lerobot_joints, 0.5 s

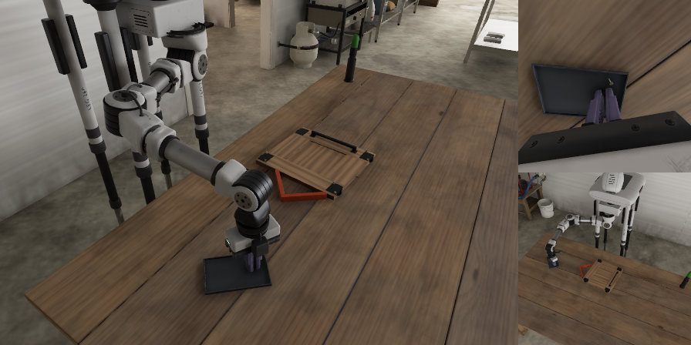R joints 75 92 -100 80 -86 80 -148, 724 -348 15, 0 0 -100, 47 88 0, 6. Torso joints 569. Base. Camera 1021 -774 672, -44 67 -60, 83 55 0
{"j1.pos": 75.0, "j2.pos": 92.0, "j3.pos": -100.1, "j4.pos": 79.5, "j5.pos": -86.2, "j6.pos": 80.5, "j7.pos": -147.6, "grip.pos": 6, "t1.pos": 569.2, "forward.pos": 0.0, "left.pos": 0.0, "turn_left.pos": 0.0}

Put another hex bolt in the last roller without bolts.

{"j1.pos": 75.1, "j2.pos": 92.7, "j3.pos": -99.5, "j4.pos": 79.8, "j5.pos": -85.6, "j6.pos": 81.1, "j7.pos": -146.6, "grip.pos": 5, "t1.pos": 569.2, "forward.pos": 0.0, "left.pos": 0.2, "turn_left.pos": 0.0}
